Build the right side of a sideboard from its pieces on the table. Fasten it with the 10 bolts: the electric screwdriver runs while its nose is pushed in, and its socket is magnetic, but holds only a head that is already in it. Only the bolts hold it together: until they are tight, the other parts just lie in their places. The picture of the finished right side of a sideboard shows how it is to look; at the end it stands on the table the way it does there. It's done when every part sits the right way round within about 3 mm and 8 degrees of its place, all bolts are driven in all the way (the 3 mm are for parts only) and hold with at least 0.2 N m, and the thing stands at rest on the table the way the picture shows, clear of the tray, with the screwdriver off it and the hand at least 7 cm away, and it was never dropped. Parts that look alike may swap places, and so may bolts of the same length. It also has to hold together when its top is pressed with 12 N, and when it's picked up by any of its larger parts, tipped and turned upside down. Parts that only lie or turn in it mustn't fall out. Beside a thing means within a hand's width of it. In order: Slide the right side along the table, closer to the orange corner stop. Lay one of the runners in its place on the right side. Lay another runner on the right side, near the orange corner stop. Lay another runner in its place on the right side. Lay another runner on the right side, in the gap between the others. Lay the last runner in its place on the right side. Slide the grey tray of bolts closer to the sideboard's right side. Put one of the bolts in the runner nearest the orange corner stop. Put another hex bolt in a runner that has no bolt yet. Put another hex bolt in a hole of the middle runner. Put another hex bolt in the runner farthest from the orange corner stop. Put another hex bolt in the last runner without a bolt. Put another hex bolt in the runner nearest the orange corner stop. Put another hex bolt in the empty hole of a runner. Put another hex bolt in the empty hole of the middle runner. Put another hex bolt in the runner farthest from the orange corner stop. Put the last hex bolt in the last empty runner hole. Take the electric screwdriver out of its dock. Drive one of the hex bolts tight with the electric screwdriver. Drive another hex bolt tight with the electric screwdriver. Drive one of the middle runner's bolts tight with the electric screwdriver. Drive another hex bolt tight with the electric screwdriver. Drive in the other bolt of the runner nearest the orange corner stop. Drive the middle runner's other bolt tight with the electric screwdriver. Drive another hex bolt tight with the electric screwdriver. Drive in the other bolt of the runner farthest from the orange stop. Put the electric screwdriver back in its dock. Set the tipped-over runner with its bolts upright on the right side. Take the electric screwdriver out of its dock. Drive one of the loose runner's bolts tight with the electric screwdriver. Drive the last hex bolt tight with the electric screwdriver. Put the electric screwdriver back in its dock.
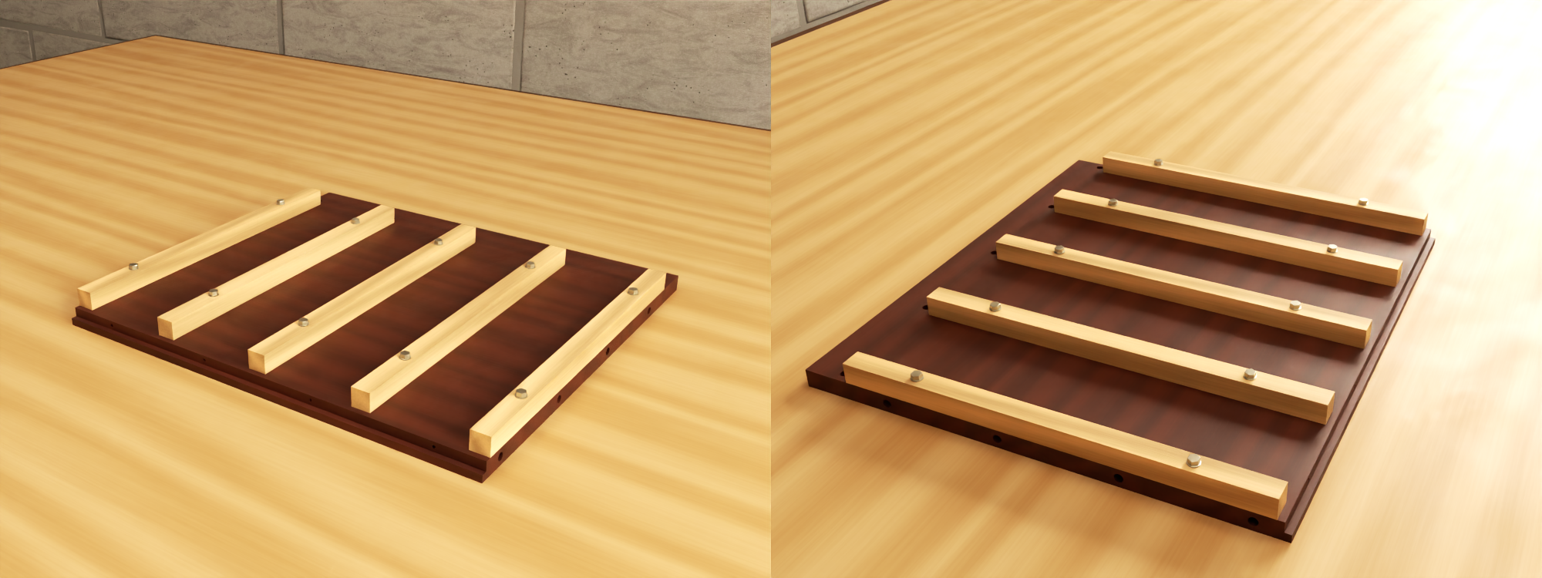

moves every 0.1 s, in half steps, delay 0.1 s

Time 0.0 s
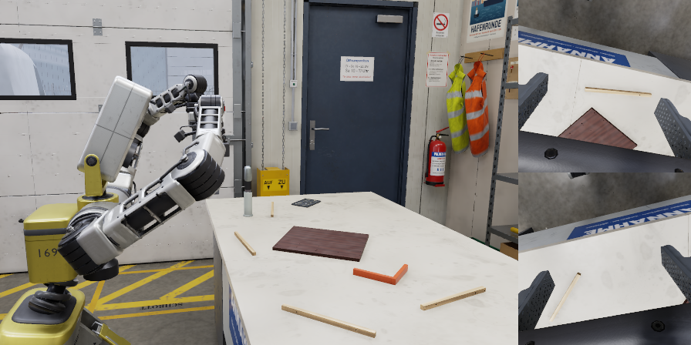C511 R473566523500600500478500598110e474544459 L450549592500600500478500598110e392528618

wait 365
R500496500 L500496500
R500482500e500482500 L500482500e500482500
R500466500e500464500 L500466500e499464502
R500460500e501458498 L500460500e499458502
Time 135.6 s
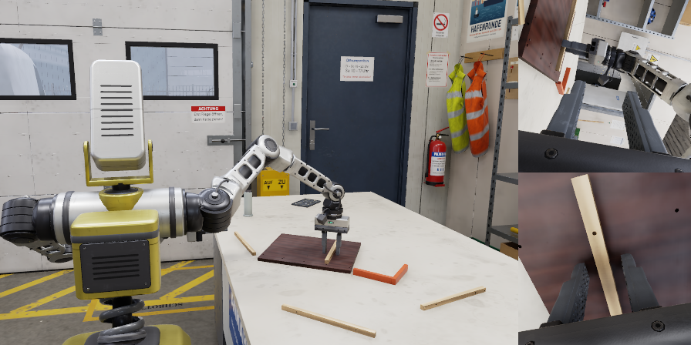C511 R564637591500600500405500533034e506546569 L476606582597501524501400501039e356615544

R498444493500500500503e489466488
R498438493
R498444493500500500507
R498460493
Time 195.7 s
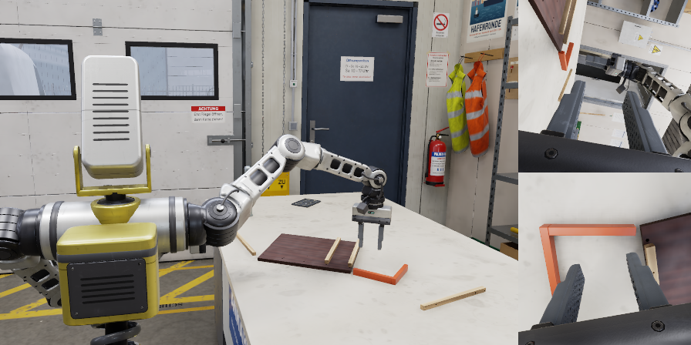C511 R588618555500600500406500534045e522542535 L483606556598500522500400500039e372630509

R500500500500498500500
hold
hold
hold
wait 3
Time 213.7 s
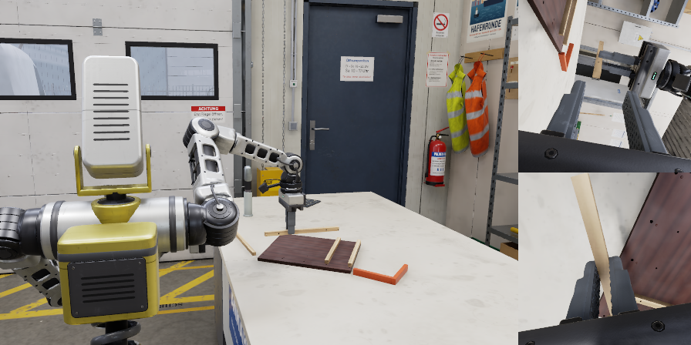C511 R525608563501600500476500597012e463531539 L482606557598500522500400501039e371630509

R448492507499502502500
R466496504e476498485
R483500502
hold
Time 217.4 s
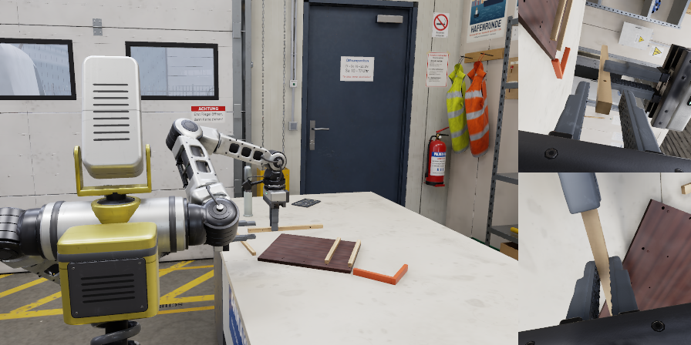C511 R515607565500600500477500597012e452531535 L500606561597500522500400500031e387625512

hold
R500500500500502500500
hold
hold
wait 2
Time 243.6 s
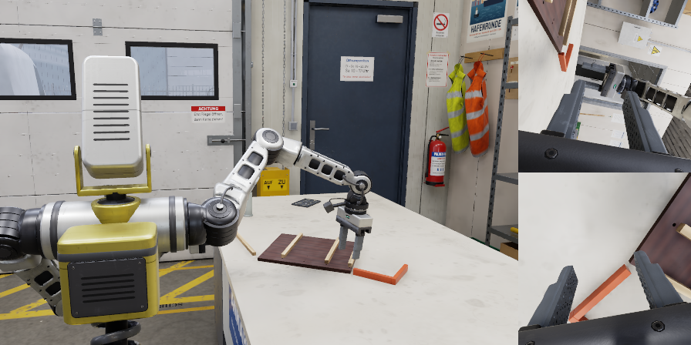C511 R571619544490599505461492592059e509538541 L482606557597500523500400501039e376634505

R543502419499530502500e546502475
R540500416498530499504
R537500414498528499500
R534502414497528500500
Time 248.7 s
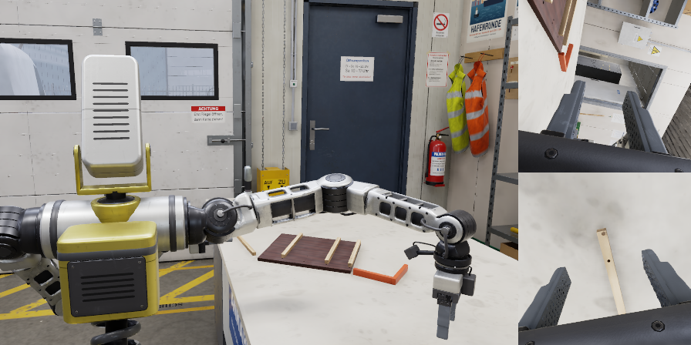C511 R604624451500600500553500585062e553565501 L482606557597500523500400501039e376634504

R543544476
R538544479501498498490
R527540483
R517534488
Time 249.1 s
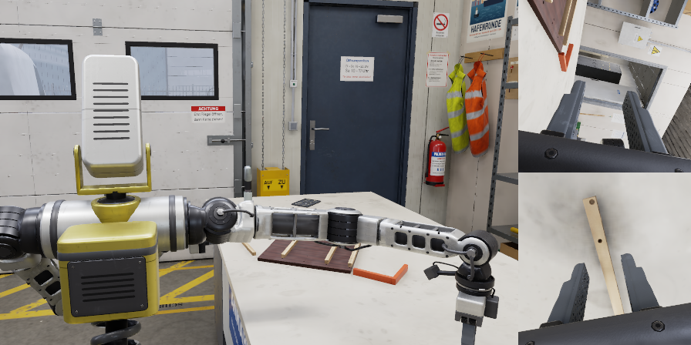C511 R613633446499600500552500585035e555582488 L482606557597500523500400501039e376634504

R512524494
R507516495
R503508497
hold
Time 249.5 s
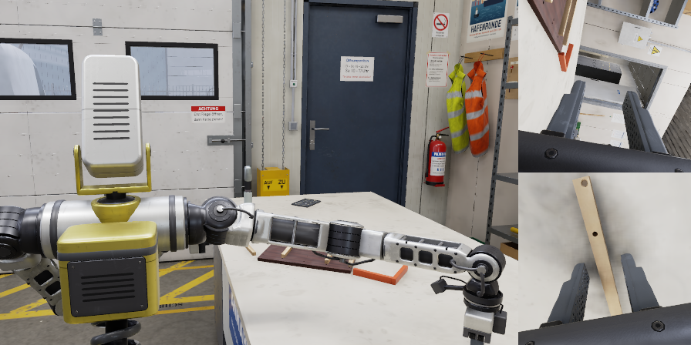C511 R615639444500600500552500585034e555586483 L482606557597500523500400501039e376634504

R500500500
R500500500500500500466
hold
hold
hold
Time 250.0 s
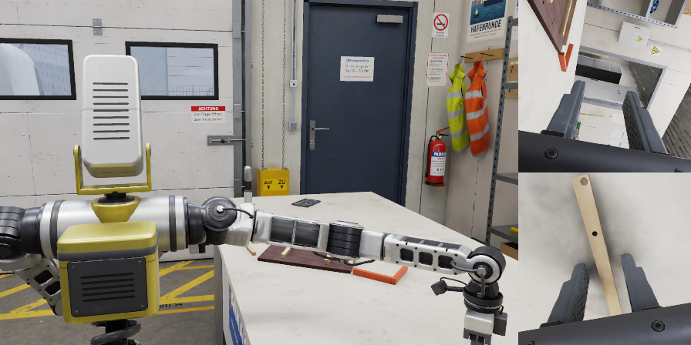C511 R616640444500600500552500585034e555586482 L482606557597500523500400501039e376634504

hold
hold
R500500500
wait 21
R500492500
R500484500
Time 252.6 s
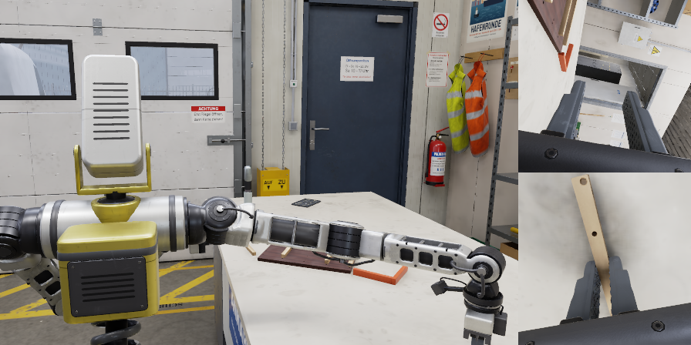C511 R616640444500600500552500585011e555586482 L482606557597500523500400501039e376634504

R500470503
R500458503
R499452514
R496454530500496500500
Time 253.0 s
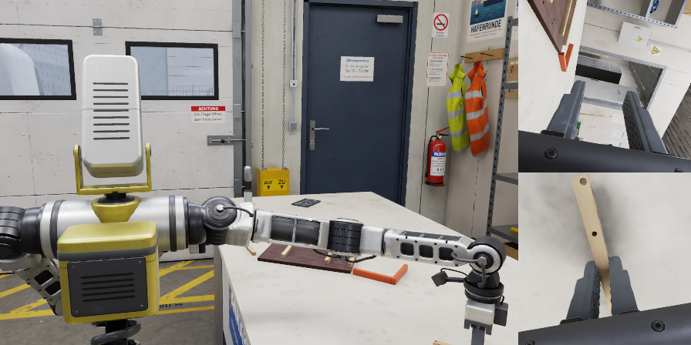C511 R616633444500600500552500585011e555584483 L482606557597500523500400501039e376634504

R494464552499494502500
R490474569499492502500
R487480582500490500500e483404579
R485484588500490500500 Le496500505
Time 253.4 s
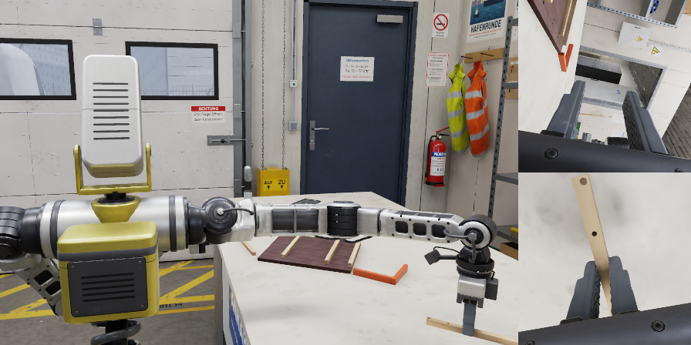C511 R614626455500600500548500588011e555574495 L483606557597500523500400501039e376634504

R483490594499488502500
R482490596499488502500
R480490595500488500500
R478488593500488500500
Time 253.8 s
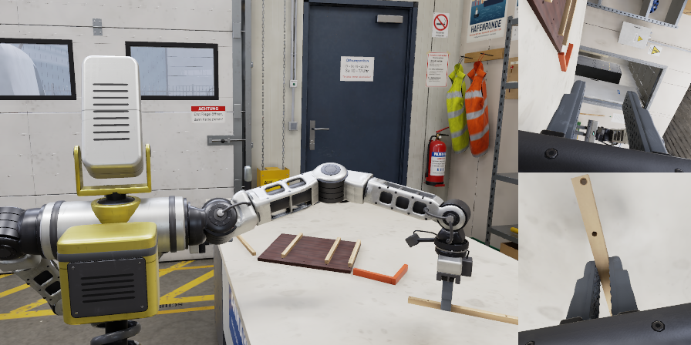C511 R611623472500600500542500591011e548556509 L483606557597500523500400501039e375634505

R474488592502488501500
R473488591502488501500
R469488588500488500500
R464488589500488500500e455474543
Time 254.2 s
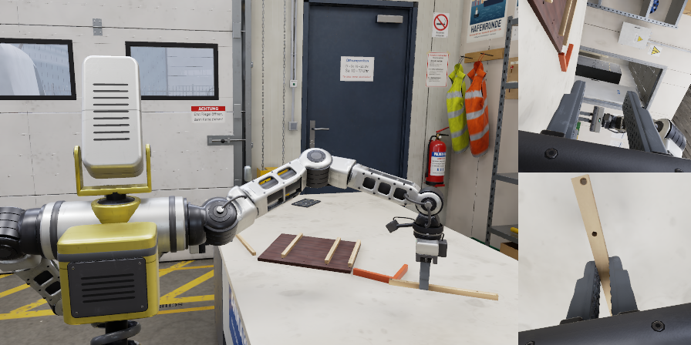C511 R605620496500600500532500595011e539549521 L482606557597500523500400501039e375634505

R459488585502486501500
R453488583502486501500
R449488579500488500500
R444486578500488500500e440478539
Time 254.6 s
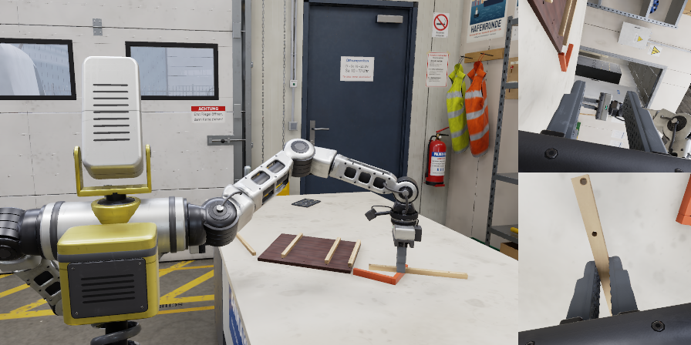C511 R596618515500600500522500598011e528544531 L482606557597500523500400501039e375634505

R438488573500486503500
R435490568499486502500
R430490564500488500500
R427488559500488500500e427480520
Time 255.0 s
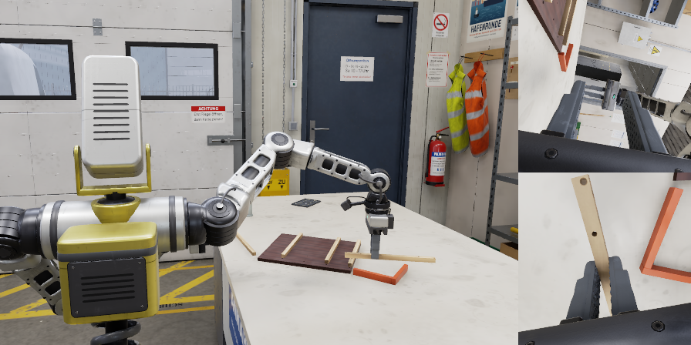C511 R583615532500600500512500599011e514541540 L483606557597500523500400501039e375634505

R425488555502486501500
R422488552502486501500
R418488547500488500500
R415488542499488502500
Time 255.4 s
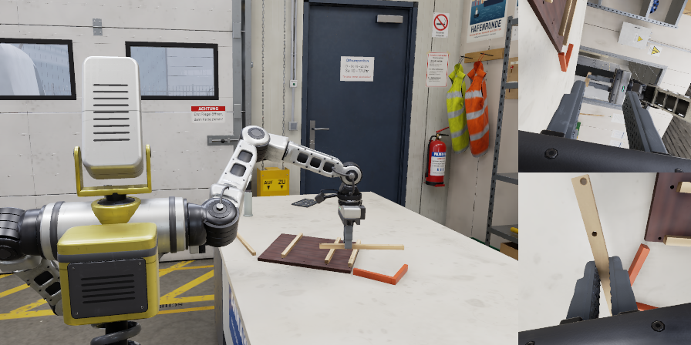C511 R566613544500600500502500600011e497537544 L482606557597500523500400501039e375634505

R414488539499488502500e420486500
R413490538502488501500
R413490535502488501500
R412492532500488500500
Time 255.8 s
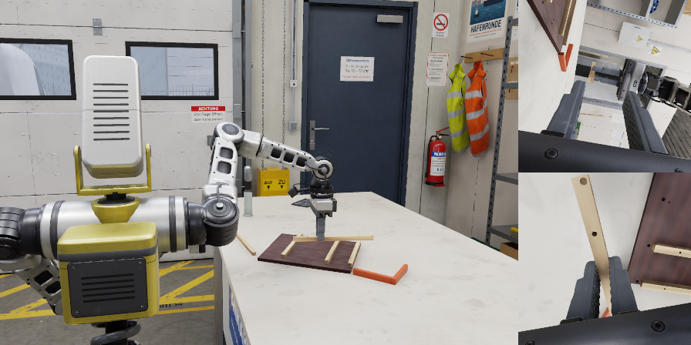C511 R547610553500600500492500600011e478534545 L483606557597500523500400501039e375634505

R411492531499488502500e421498483
R412490529499490502500
R420490525500490500500
R428492522500492500500
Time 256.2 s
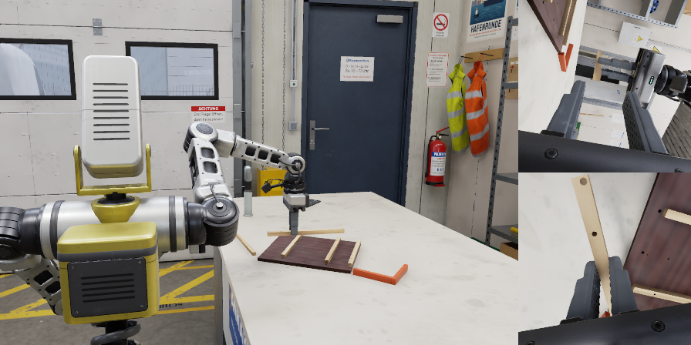C511 R527608560500600500484500599011e460535541 L482606557597500523500400501039e375634505

R446494516500494503500e462500480
R468496510500496503500
R485498506500498500500
hold
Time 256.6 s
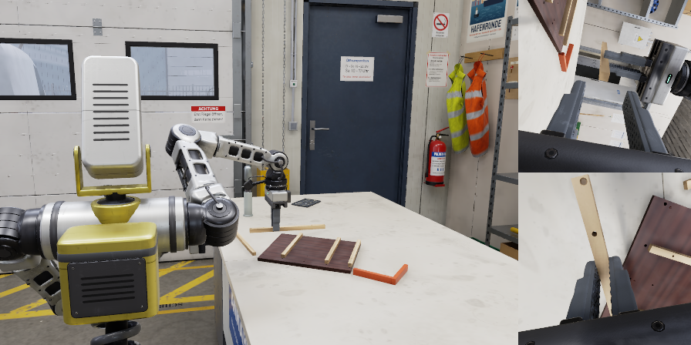C511 R515607564500600500479500598011e450535537 L482606557597500523500400501039e375634505

hold
hold
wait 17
L502500501
L509500502
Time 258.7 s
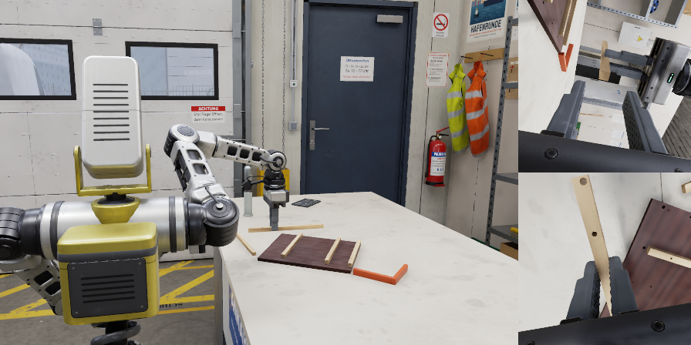C511 R515607564500600500478500598011e450536537 L482606557597500523500400501039e375634505

L519500505
L532500508
L542500508500500500497
L549498509500502500507
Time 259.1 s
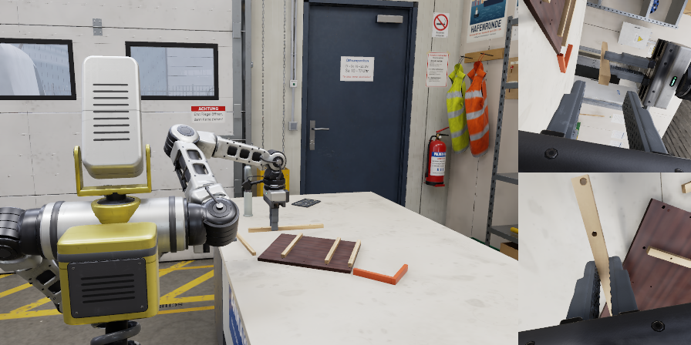C511 R515607564500600500478500598011e450536537 L487606558597500523500400501039e379633506

L550498512500502500490
L542500511500500500495e526476519
L533502506e511474522
L521500506
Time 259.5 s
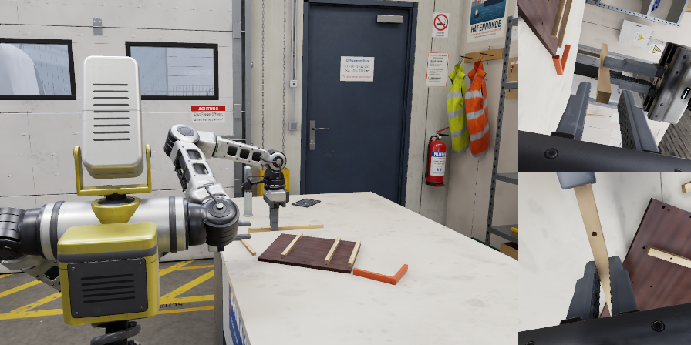C511 R515607564500600500478500598011e450536537 L497606560598500521500400501031e387628510

L510500503e501488511
L504500501
hold
hold
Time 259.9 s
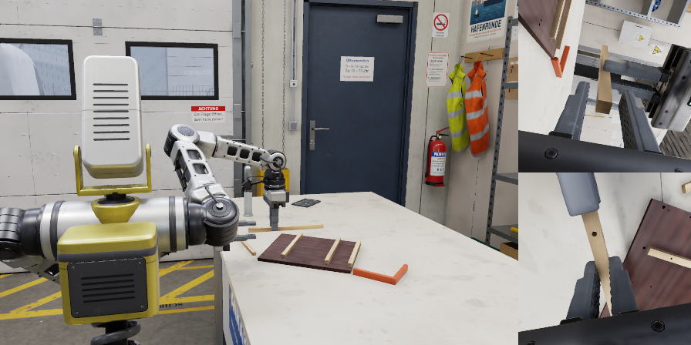C511 R515607564500600500478500598011e450536537 L500606561598500522500400501031e388625512

L500500500500500500468
hold
hold
hold
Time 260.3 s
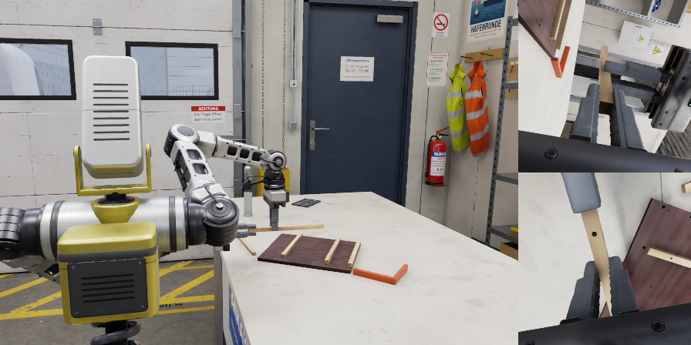C511 R515607564500600500478500598011e450536537 L500606561598500522500400501012e388625512

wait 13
R500500500500500503529
R500500500500500500500
hold
hold
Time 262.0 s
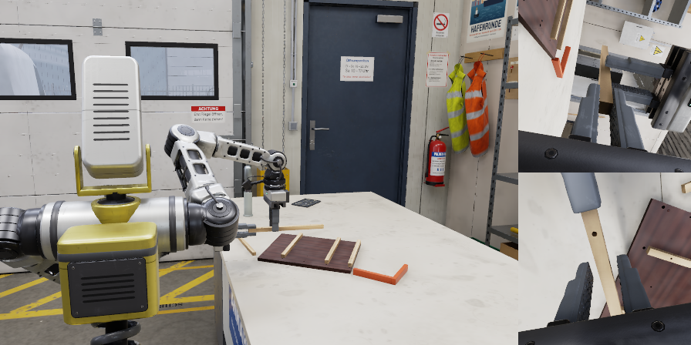C511 R515607564500600500478500598026e450536537 L500606561598500522500400501012e388625512

hold
L500498500528500507500
R498498499 L500500500570500515500
L500500500592500520500
